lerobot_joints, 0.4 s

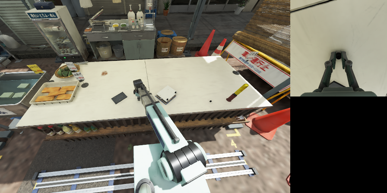R joints -16 79 82 85 0 -79 116, 643 171 18, 0 0 -100, -98 18 0, 16. Torso joints 630. Base. Head -5 52. Camera 30 163 852, 61 -6 -79, -9 -100 0
{"j1.pos": -16.0, "j2.pos": 79.5, "j3.pos": 82.1, "j4.pos": 85.1, "j5.pos": 0.2, "j6.pos": -79.3, "j7.pos": 116.2, "grip.pos": 17, "t1.pos": 629.9, "forward.pos": 0.0, "left.pos": 0.0, "turn_left.pos": 0.0, "pan.pos": -5.4, "tilt.pos": 52.5}

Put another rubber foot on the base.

{"j1.pos": -11.7, "j2.pos": 84.3, "j3.pos": 76.9, "j4.pos": 79.9, "j5.pos": 0.2, "j6.pos": -84.2, "j7.pos": 112.0, "grip.pos": 13, "t1.pos": 630.0, "forward.pos": 0.0, "left.pos": 0.2, "turn_left.pos": 0.0, "pan.pos": -5.4, "tilt.pos": 52.4}
